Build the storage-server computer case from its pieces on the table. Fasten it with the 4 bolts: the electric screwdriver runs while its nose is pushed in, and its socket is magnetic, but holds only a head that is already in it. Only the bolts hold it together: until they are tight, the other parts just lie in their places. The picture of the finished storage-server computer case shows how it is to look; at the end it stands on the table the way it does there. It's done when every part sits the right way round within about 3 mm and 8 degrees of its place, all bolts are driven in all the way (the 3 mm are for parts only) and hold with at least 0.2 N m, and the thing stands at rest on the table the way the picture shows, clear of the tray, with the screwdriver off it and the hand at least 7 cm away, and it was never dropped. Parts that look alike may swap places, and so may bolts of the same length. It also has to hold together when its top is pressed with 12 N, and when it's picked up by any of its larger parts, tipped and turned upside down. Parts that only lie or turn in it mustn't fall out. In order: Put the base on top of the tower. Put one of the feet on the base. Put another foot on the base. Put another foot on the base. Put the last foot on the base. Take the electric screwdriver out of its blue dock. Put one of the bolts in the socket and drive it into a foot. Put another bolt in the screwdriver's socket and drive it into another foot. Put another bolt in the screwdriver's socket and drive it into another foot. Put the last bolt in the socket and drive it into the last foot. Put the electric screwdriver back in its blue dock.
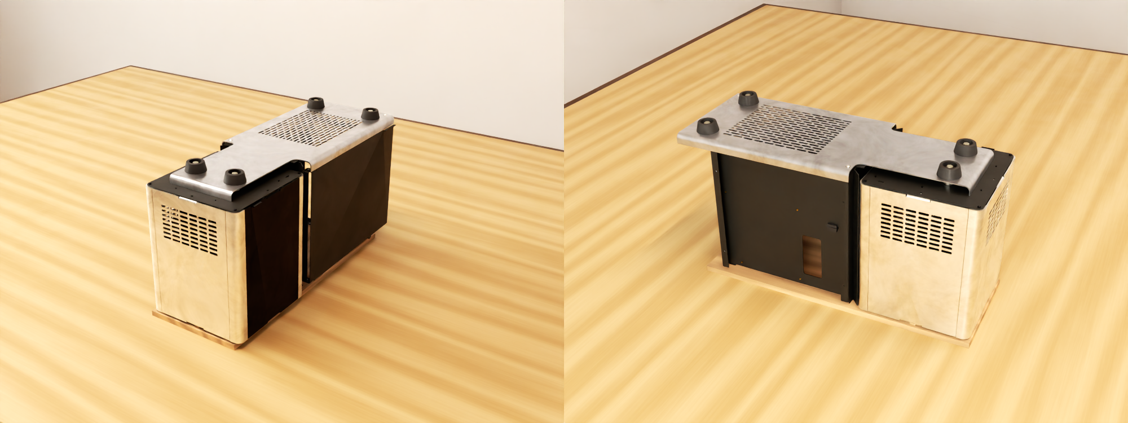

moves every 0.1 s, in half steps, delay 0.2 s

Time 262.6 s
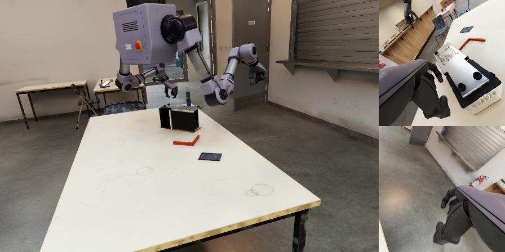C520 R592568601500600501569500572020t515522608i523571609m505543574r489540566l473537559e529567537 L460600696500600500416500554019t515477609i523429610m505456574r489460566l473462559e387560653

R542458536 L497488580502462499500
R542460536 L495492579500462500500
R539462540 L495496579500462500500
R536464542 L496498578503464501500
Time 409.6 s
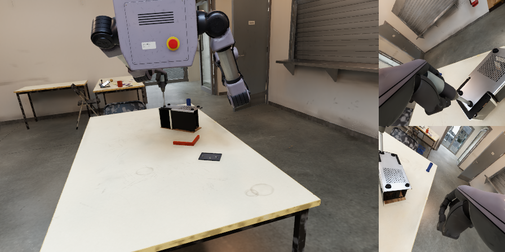C520 R552572623500600501497499600000t516541608i521551609m505544569r488541561l473539555e554569531 L447572677497599510430505429021t515478623i522438625m505446624r488457555l472460550e434538578

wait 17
Lt506463486
hold
hold
L501498502
L502496503
L500500504499500498500
L499502503
L496504500
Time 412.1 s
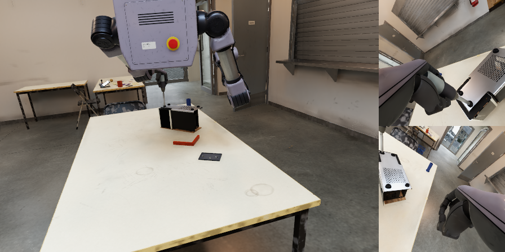C520 R552572623500600501497499600000t516541608i521551609m505544569r488541561l473539555e554569531 L448571677497599510430505429021t515478623i522438625m505446624r488457555l472460550e434538578

hold
L499498498i497529485
hold
L500498500499500498500
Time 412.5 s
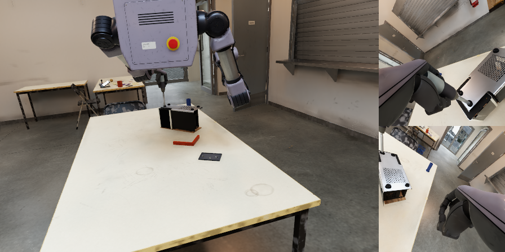C520 R552572623500600501497499600000t516541608i521551609m505544569r488541561l473539555e554569531 L447572677497600510430505429021t515478623i522438625m505446624r488457555l472460550e433537578

L501502502
L501504502
hold
L500500500
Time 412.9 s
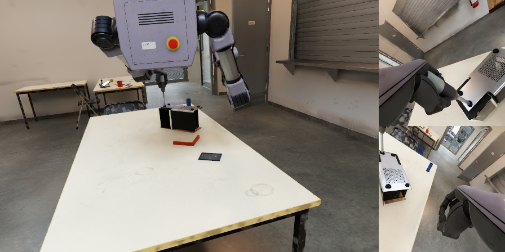C520 R551572623500600501497499600000t516541608i521551609m505544569r488541561l473539555e554569531 L447572677498600509430505428021t515478623i522438625m505446624r488457555l472460550e433537578

L499496503
L499498503
L498502501
hold
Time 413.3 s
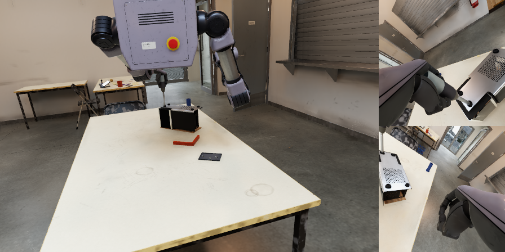C520 R552572623500600501497499600000t516541608i521551609m505544569r488541561l473539555e554569531 L447572677498600509430505429021t515478623i522438625m505446624r488457555l472460550e433537579

L497500499
L497498499
L499494498
L499498498
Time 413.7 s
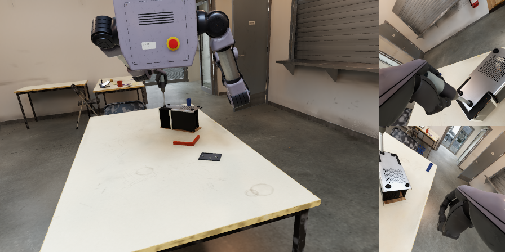C520 R552572623500600501497499600000t516541608i521551609m505544569r488541561l473539555e554569531 L447572677498600509430505428021t515478623i522438625m505446624r488457555l472460550e433537579

L502502499
L502504499
hold
L502500499
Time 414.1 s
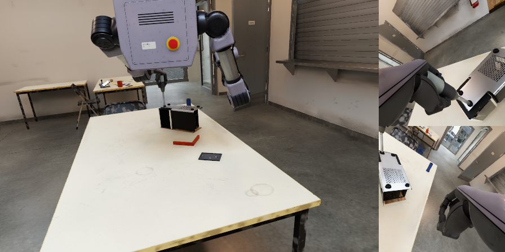C520 R551572623500600501497499600000t516541608i521551609m505544569r488541561l473539555e554569531 L447572677498600509430505428021t515478623i522438625m505446624r488457555l472460550e433537578

L503496501
L503498501
L501502502
L499502503
hold
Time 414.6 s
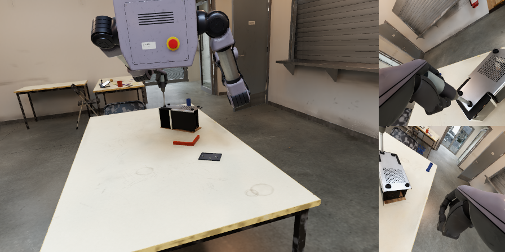C520 R552572623500600501497499600000t516541608i521551609m505544569r488541561l473539555e554569531 L447572677498600509430505428021t515478623i522438625m505446624r488457555l472460550e433537579

L498498501
L500496500
L500498500
L500500500
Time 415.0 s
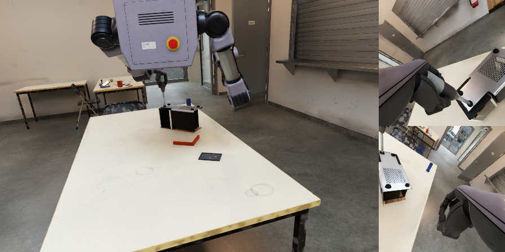C520 R552572623500600501497499600000t516541608i521551609m505544569r488541561l473539555e554569531 L447572677498600509430505429021t515478623i522438625m505446624r488457555l472460550e433537579

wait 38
L500502500
L500506500
L500508500
L501510497
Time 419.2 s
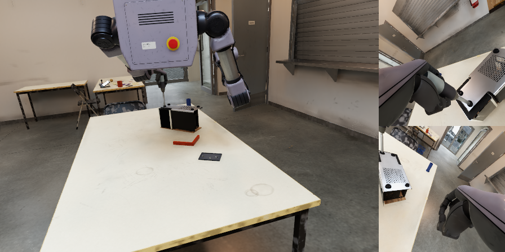C520 R552572623500600501497499600000t516541608i521551609m505544569r488541561l473539555e554569531 L447572677498600509430505428021t515478623i522438625m505446624r488457555l472460550e433537579

L501510497
hold
L499510498
hold
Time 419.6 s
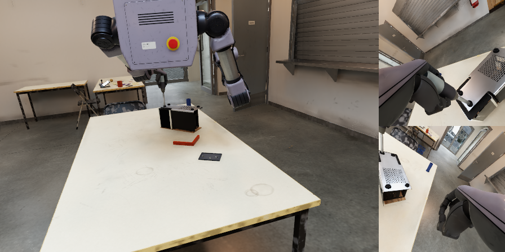C520 R551572623500600501497499600000t516541608i521551609m505544569r488541561l473539555e554568531 L447573678498600509430505428021t515478623i522438625m505446624r488457555l472460550e433537579

L501510497
L501510497
L501512497
hold
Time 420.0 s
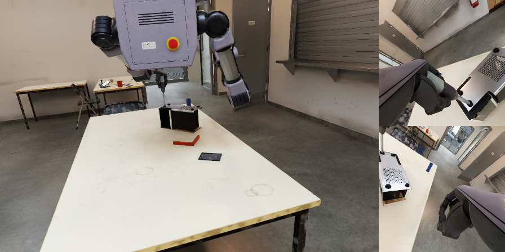C520 R551572623500600501497499600000t516541608i521551609m505544569r488541561l473539555e554569531 L447573678498600509430505429021t515478623i522438625m505446624r488457555l472460550e433537579

Lt507464486
hold
hold
L501512497
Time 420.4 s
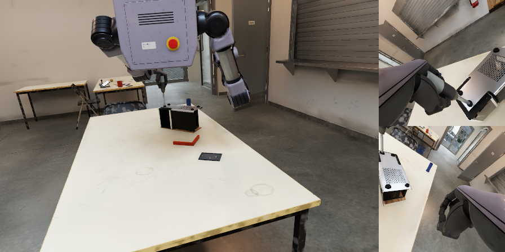C520 R551572623500600501497499600000t516541608i521551609m505544569r488541561l473539555e554569531 L447573678498600509430505429021t516478623i522438625m505447624r488457555l472460550e433537579

Lt505464486m500503498
L501510497
hold
Lt504464486
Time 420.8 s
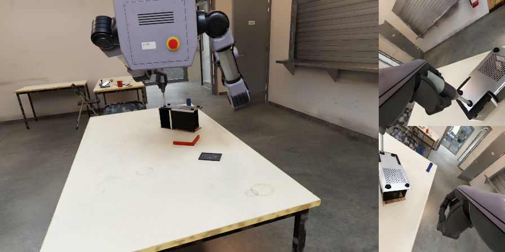C520 R551572623500600501497499600000t516541608i521551609m505544569r488541561l473539555e554569531 L447574678498600509430505428021t516478623i522438625m505447624r488457555l472460550e433537579

hold
hold
hold
hold
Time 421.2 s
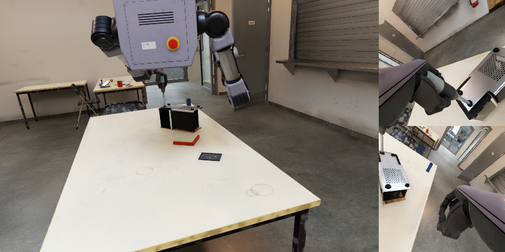C520 R551572623500600501497499600000t516541608i521551609m505544569r488541561l473539555e554569531 L447574678498600509430505428021t515478623i522438625m505447624r488457555l472460550e433537579

hold
hold
hold
hold
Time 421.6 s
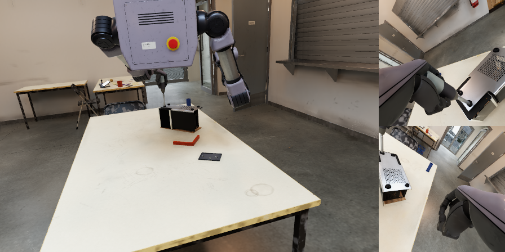C520 R551572623500600501497499600000t516541608i521551609m505544569r488541561l473539555e554569531 L447574678498600509430505429021t515478623i522438625m505446624r488457555l472460550e433537579

hold
hold
hold
hold
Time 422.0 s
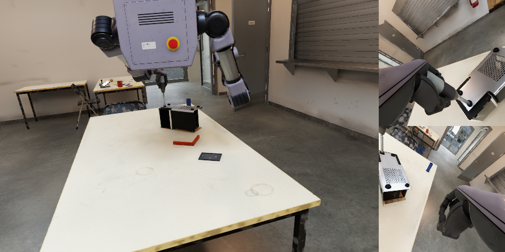C520 R551572623500600501497499600000t516541608i521551609m505544569r488541561l473539555e554569531 L447574678498600509430505428021t515478623i522438625m505446624r488457555l472460550e433537579

hold
hold
hold
hold
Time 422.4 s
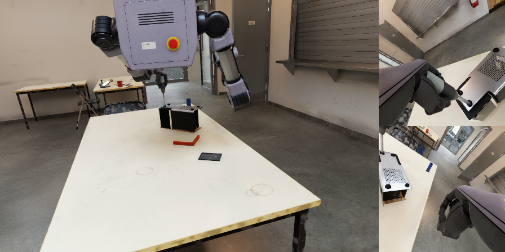C520 R551572623500600501497499600000t516541608i521551609m505544569r488541561l473539555e554569531 L447574678498600509430505428021t515478623i522438625m505446624r488457555l472460550e433537579

L501510497
L501512497
hold
hold
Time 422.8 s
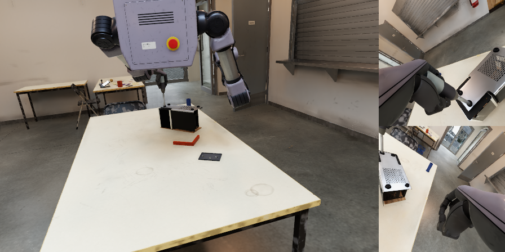C520 R551572623500600501497499600000t516541608i521551609m505544569r488541561l473539555e554569531 L447574678498600509430505428021t515478623i522438625m505446624r488457555l472460550e433537579

hold
L501512497
Lt506464486
hold
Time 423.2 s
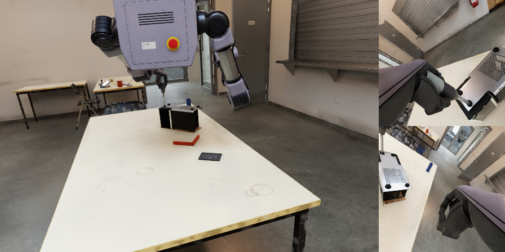C520 R551572623500600501497499600000t516541608i521551609m505544569r488541561l473539555e554569531 L447574678498600509430505428021t515478623i522438625m505446624r488457555l472460550e433537579

hold
hold
hold
hold
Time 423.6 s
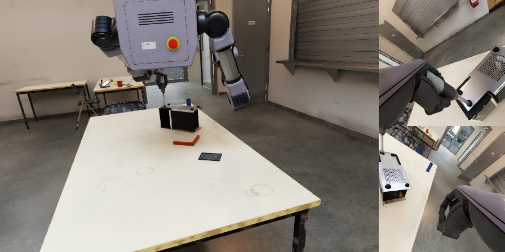C520 R551572623500600501497499600000t516541608i521551609m505544569r488541561l473539555e554569531 L447574678498600509430505428021t515478623i522438625m505446624r488457555l472460550e433537579

hold
L501512497
hold
L500512496
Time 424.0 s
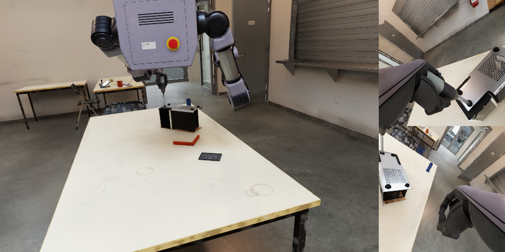C520 R551572623500600501497499600000t516541608i521551609m505544569r488541561l473539555e554569531 L447574678498600509430505428021t515478623i522438625m505446624r488457555l472460550e433537579

L500514496
L501516497
L501518497
L500518496t507464486
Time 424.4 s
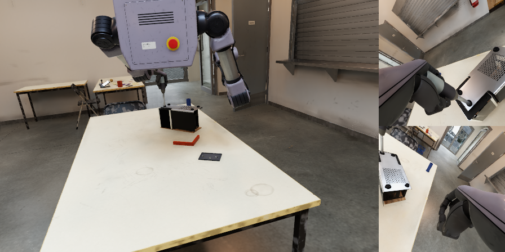C520 R551572623500600501497499600000t516541608i521551609m505544569r488541561l473539555e554569531 L447575678498600509430505428021t515478623i522438625m505446624r488457555l472460550e433538578

Lm500503499
L501520495t503463486
Lt499463486m500501500
Lm500499500
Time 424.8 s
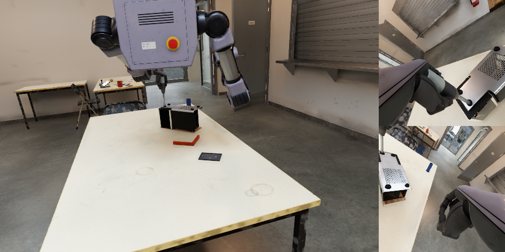C520 R551572623500600501497499600000t516541608i521551609m505544569r488541561l473539555e554568531 L446575678498600509431505428020t522479623i522439625m505449623r488457555l472460550e433537579

Lt495463487i498525488m500509493
hold
L503520494i498527487m500505496
L501520495m500505497
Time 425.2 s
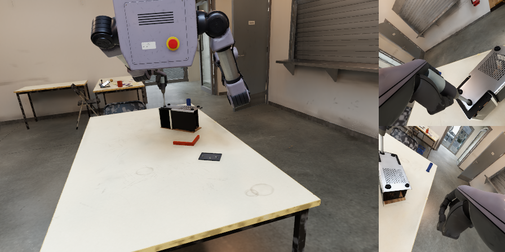C520 R551572623500600501497499600000t516541608i521551609m505544569r488541561l473539555e554569531 L447575678497600509431505428019t517478623i522438625m505451621r488457555l472460550e433537579

L500522493
Li498526488
Lt506464487
hold
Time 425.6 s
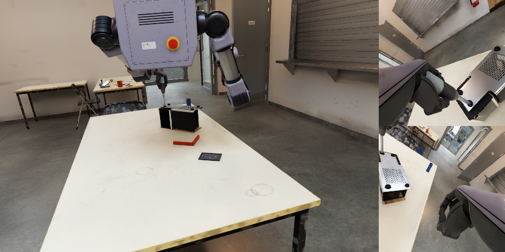C520 R551572623500600501497499600000t516541608i521551609m505544569r488541561l473539555e554569531 L447575678498599510430506428019t512478623i522439625m505449621r488457555l472460550e433537578

L500522493t507464487
hold
hold
Lt508464487
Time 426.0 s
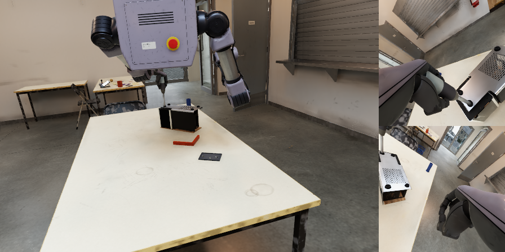C520 R551572623500600501497499600000t516541608i521551609m505544569r488541561l473539555e554569531 L447575678498599510430506428018t512478623i522439625m505449621r488457555l472460550e433538578

hold
hold
Lt508464487
hold
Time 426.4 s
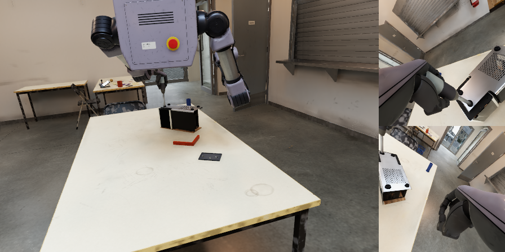C520 R551572623500600501497499600000t516541608i521551609m505544569r488541561l473539555e554569531 L447575678498599510430506428019t512478623i522439625m505449621r488457555l472460550e433537578

hold
Lt508464487
hold
Lt508465488i498524489
L500524493t504483496i499512495m500503498
Lt499500500i500501500m500500501
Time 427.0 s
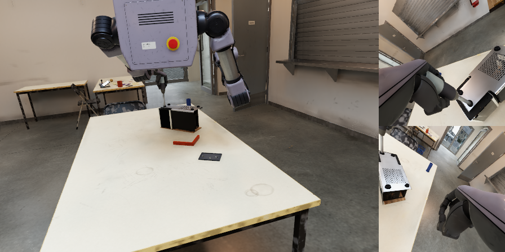C520 R551572623500600501497499600000t516541608i521551609m505544569r488541561l473539555e554569531 L447575678498599510430505429019t513478623i522439625m505449621r488457555l472460550e433537579

Lt500501500i500499500m500499500
hold
Lt501500500i500499500m500498500
Lt501500500i500498500
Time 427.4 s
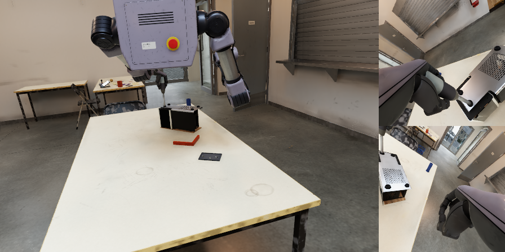C520 R551572624500600501497499600000t516541608i521551609m505544569r488541561l473539555e554569531 L447576679498599510430506429021t512480623i522438625m505449621r488457555l472460550e433537579

Lt501503500i501494500m500492501r500501501l500500501
Lt502504500i501492500m500482503r500502505l500501504
L499520491t503502501m500481504r500501505l500501505
Lt503500501m500489502r500501505l500501505
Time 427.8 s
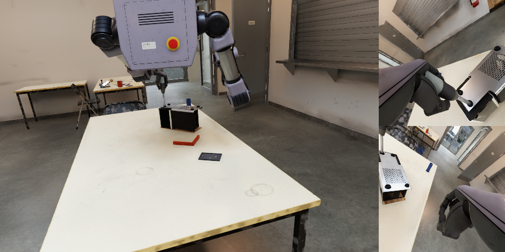C520 R551572623500600501497499600000t516541608i521551609m505544569r488541561l473539555e554569531 L447576678498599510430506429026t512482623i522435625m505446621r488457556l472460551e433538578

L501520490493500495500t503498501i500498500m500497501r500501505l500501504
L504520486482500489500t502497501r500501505l500501504
L501520486482500489500t501496501i500499501m500500501r500501504
L500518488490500494500i500499500
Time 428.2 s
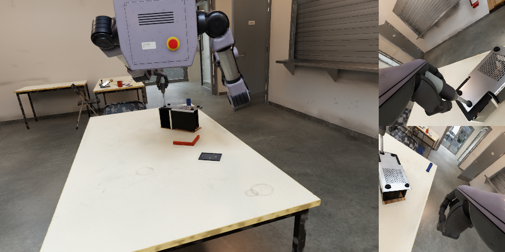C520 R552572623500600501497499600000t516541608i521551609m505544569r488541561l473539555e554569531 L447576678499600510430506429040t515484624i523429625m505428625r488459561l473461556e432537579

L498518489t499498499i500502500m500503500
Lt499498499i500505500m500505500
Lm500505500
Lt500499500i500504500m500505500
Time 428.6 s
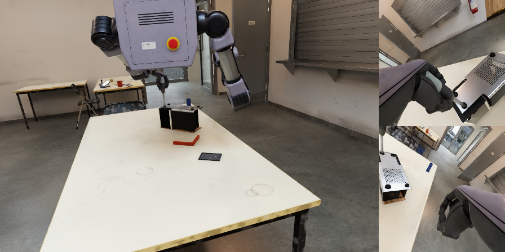C520 R551572623500600501497499600000t516541608i521551609m505544569r488541561l473539555e554569531 L448576677505600501431504428040t516483625i523428625m505429626r489460566l473462559e431535581

Lt500499500i500505500m500505500
Li500505500m500505500
Li500505500m500505500
Li500505500m500506500
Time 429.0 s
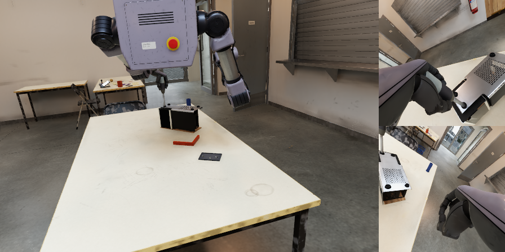C520 R551572623500600501497499600000t516541608i521551609m505544569r488541561l473539555e554569531 L448576677505600501431504428034t515484624i522434625m505436625r489460566l473462559e431535580

Li500503500m500501500
Lt501480497i499508497m500508496r500500498l500500499
Lt503465490i499515494m500514492r500500497l500500497
Lt504455483i498520491m500520489
Lr500500497
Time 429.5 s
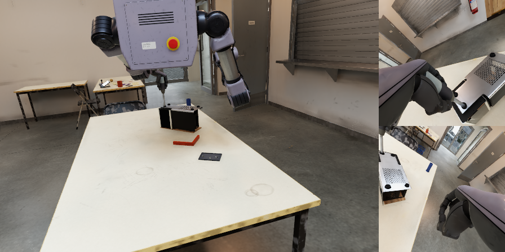C520 R552572623500600501497499600000t516541608i521551609m505544569r488541561l473539555e554569531 L448576677505600502431505428028t515482624i522439626m505440626r489460566l473462559e431535580

Lt505458484i498520491r500500497l500500498
Ll500500498
Lr500500497l500500498
Ll500499498
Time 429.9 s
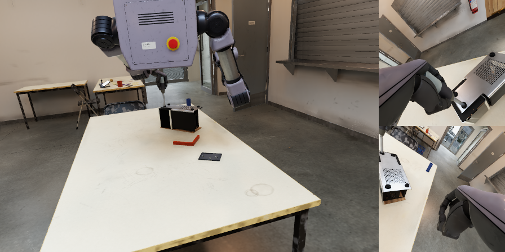C520 R551572623500600501497499600000t516541608i521551609m505544569r488541561l473539555e554569531 L448576677505600501431504428025t514480624i522439625m505441625r489460562l473462556e431535580

Lr500499497l500499498
Ll500499498
Lr500499498l500499498
Lr500499499
Lr500499499l500499499
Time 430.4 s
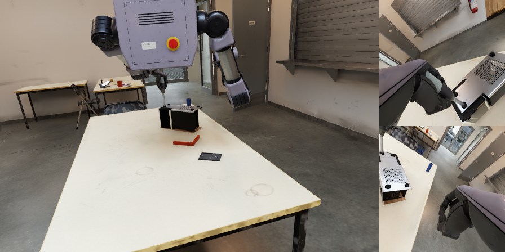C520 R551572623500600501497499600000t516541608i521551609m505544569r488541561l473539555e554569531 L448576677504600501431504428025t514480624i522439625m505441625r488459557l473461552e431535581

Lr500499499
Lt506458483r500499499
hold
hold
Li498521491
hold
hold
hold
Lm500518490
hold
hold
hold
hold
L500518493497500499500
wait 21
R498500497500496500500t500501500i500500499m500500501r500499501 L500512493t506458483
R492498498500490500500t499497500i500503500m500500503r500499503l500499502 L499502491
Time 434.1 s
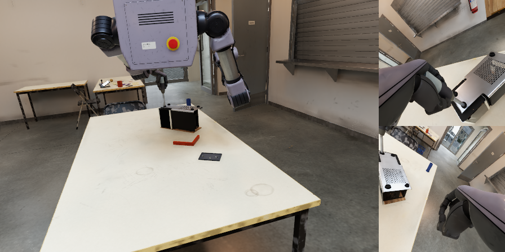C520 R551572623500600501497499600000t516541608i521551609m505544569r488541561l473539555e554569531 L448576677504600501431504428025t515480624i522439625m505441625r488457556l472460551e431535581

R485504497500482500500t500494501i501507501m500500505r500499504l500499504 L499484491
R475512496500470500500t500493500i501507501r500499504 L499462491497498499500
R467522496500464500500 L487446482497492499500
R467524498500462500500r500500501 L467452466498486501500
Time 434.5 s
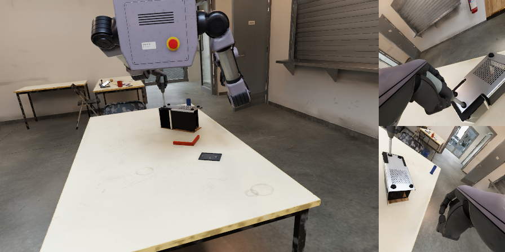C520 R549573623500600501487499599000t516538608i522555609m505544573r489540564l473538558e554568531 L447574676504600501431504428025t514480624i522438625m505440625r488457556l472460551e431536580

R466530497500460500500 L447470448498480501500
R466530497500462500500 L442484439498478501500
R465528499500462500500 L442488439498478501500
R464526502501462502500 L439490443498476501500i498522490
